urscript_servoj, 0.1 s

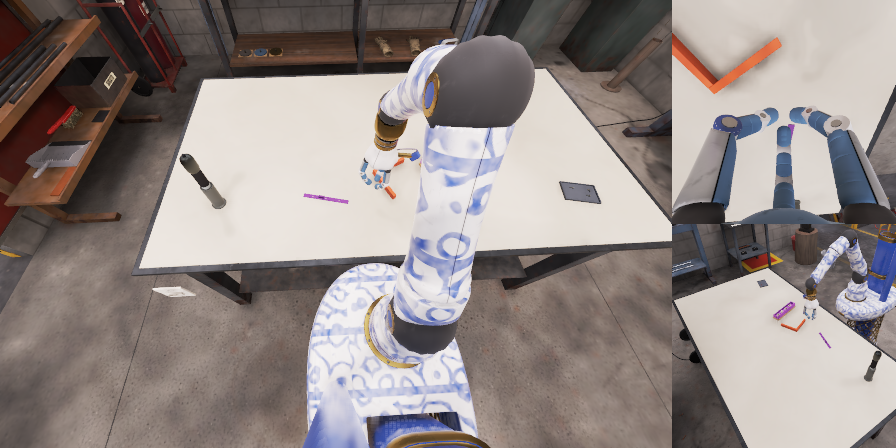R joints 1 25 0 110 3 48 -147, 483 4 94, -3 4 -100, -80 59 5, 16, tips 0 -16 146, 14 8 147, -14 8 147. Torso joints 455. Base. Camera 5 147 701, 48 -2 -88, -5 -100 0
servoj([0.0195, 0.4311, 0.0026, 1.9142, 0.0589, 0.8301, -2.5614])
rq_move(226)
set_thumb([0.000, -0.016, 0.146])
set_index([0.014, 0.008, 0.147])
set_middle([-0.014, 0.008, 0.147])
set_torso([0.455])
set_base([0.000, 0.000, 0.0000])

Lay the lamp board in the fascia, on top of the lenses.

servoj([-0.0856, 0.4327, 0.0308, 1.9026, 0.0303, 0.8228, -2.5245])
set_base([0.000, 0.000, 0.0001])
